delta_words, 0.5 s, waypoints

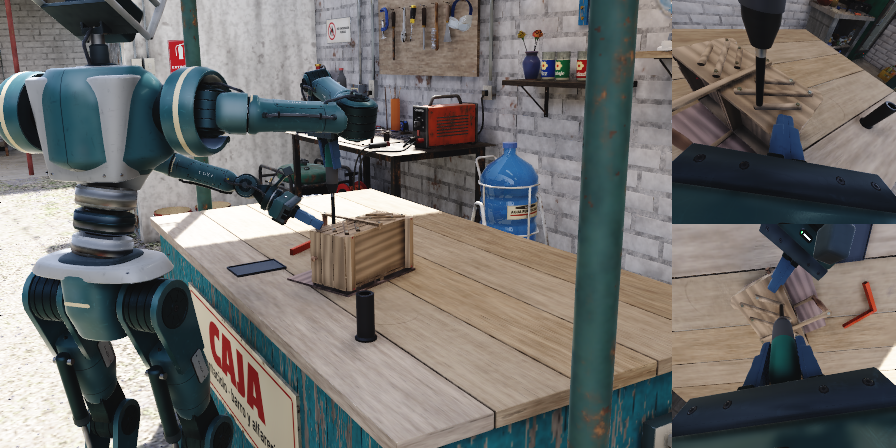R -20 278 1779, 14 99 9, -57 0 82, 32. L -61 431 1747, 86 47 -19, -22 1 -98, 0. Base. Camera 599, -1 24 97, 100 3 0

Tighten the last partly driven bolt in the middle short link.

R up 2 tipaway 0 close 32 L right 1 down 1 tipaway 0 B500500500
